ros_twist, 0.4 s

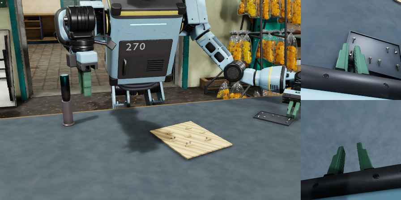R 681 -321 238, 1 0 -100, 96 27 1, 26. L 539 530 29, 58 -64 -50, -74 -68 0, 11. Base. Camera 1589 -350 513, -92 23 -32, 24 97 0

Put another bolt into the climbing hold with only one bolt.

right_twist: {linear: {x: 0.000, y: 0.000, z: 0.000}, angular: {x: 0.00, y: 0.00, z: 0.00}}
right_gripper: {position: 0.026}
left_twist: {linear: {x: -0.005, y: -0.005, z: -0.012}, angular: {x: 0.02, y: -0.03, z: -0.02}}
left_gripper: {position: 0.011}
cmd_vel: {linear: {x: 0.000, y: 0.000}, angular: {z: 0.000}}
